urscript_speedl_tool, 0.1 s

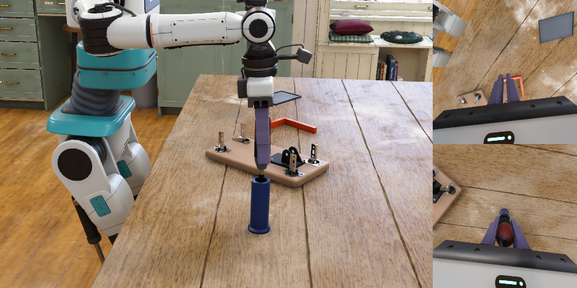R 100 447 1089, 8 100 -1, -11 0 -99, 32. L 121 431 1779, 0 100 0, 77 0 63, 9. Base. Camera 619, 0 36 93, 100 -1 0

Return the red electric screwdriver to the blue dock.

speedl(in_tool([-0.005, 0.000, 0.023, 0.00, 0.00, 0.00]), a=5) # right
rq_move(255) # right
speedl(in_tool([0.000, 0.000, 0.000, 0.00, 0.00, 0.00]), a=5) # left
rq_move(236) # left
set_base([0.000, 0.000, 0.00])
